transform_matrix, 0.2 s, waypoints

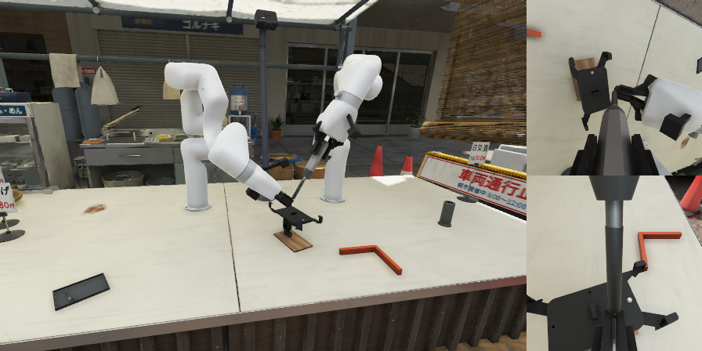R 444 -27 171, 0 79 -62, 100 0 0, 2. L 444 83 334, 0 -45 -89, 23 -87 44, 30. Camera 1206 -245 491, -94 18 -29, 18 98 2
right matrix: 0.000 1.000 -0.002 0.444 0.618 0.002 0.786 -0.027 0.786 -0.001 -0.618 0.171; gripper: 0.002
left matrix: 0.974 0.225 -0.001 0.444 0.201 -0.870 -0.451 0.083 -0.102 0.439 -0.892 0.334; gripper: 0.030

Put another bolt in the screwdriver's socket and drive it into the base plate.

right matrix: -0.001 1.000 -0.003 0.443 0.617 0.003 0.787 -0.026 0.787 -0.001 -0.617 0.171; gripper: 0.017
left matrix: 0.974 0.225 0.001 0.444 0.200 -0.867 -0.456 0.083 -0.102 0.444 -0.890 0.335; gripper: 0.000
